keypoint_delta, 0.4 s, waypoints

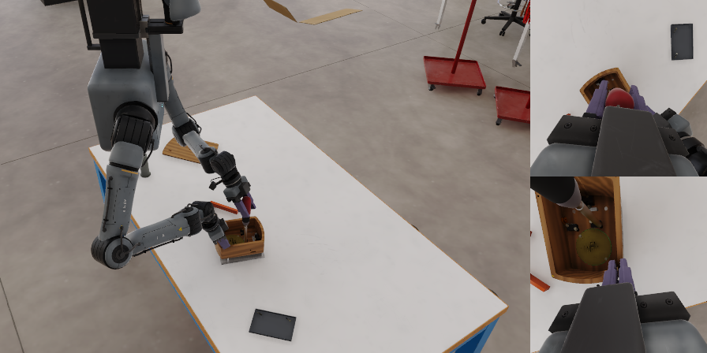R -113 1409 1289, 35 93 14, 35 0 -93, 8. L -28 1288 1346, 43 88 -21, -45 1 -89, 39. Base. Camera 2277, 2 64 77, 100 -3 0

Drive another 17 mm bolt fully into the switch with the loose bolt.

R500505500498500505501500496 L500497500518499536482499467
